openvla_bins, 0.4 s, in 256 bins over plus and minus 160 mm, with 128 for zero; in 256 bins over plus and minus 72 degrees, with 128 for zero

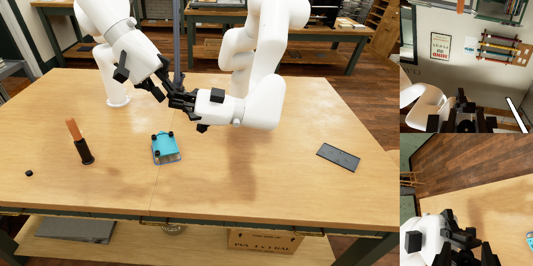R -98 -115 584, 57 77 29, -76 36 54, 34. L -59 -90 612, -98 -18 -6, -10 76 -64, 20. Camera 1427, 1 -77 -64

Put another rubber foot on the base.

130 129 128 128 128 128 0 128 128 128 128 128 128 1
